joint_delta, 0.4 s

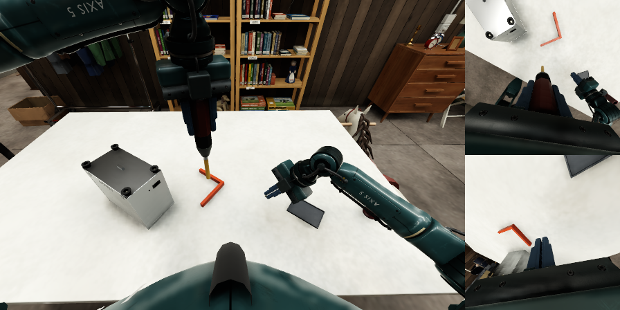R joints 32 41 -42 108 -113 75 -83, 443 -121 122, 15 50 -85, -76 -49 -42, 2. L joints 109 24 -84 97 -70 101 95, 415 59 398, 0 1 -100, 33 -94 -1, 34. Torso joints 430. Base. Camera 112 -1 603, 73 -1 -68, -1 -100 0

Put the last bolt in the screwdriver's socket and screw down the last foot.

R484418548488598503720498 L491410476448487462527466 T499 B500500500
